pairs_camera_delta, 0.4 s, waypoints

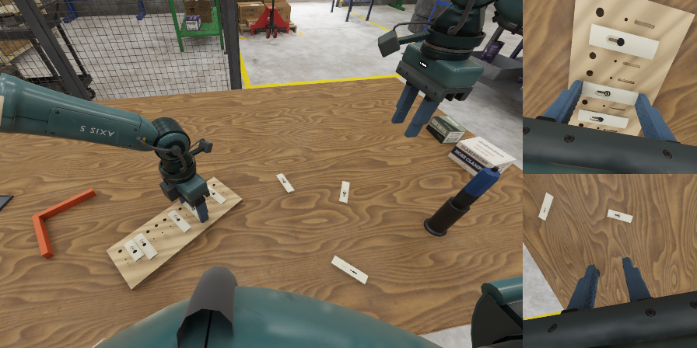R 268 -94 425, 0 69 72, -14 -71 69, 34. L -166 82 560, 0 69 72, 74 49 -47, 72. Base. Camera 484, 0 -69 -72

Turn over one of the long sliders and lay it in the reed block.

R: position x=+0 y=+0 z=+0 | L: position x=+0 y=+1 z=+1 grip=+10 | base forward=+0 left=+0 turn_left=+0.0
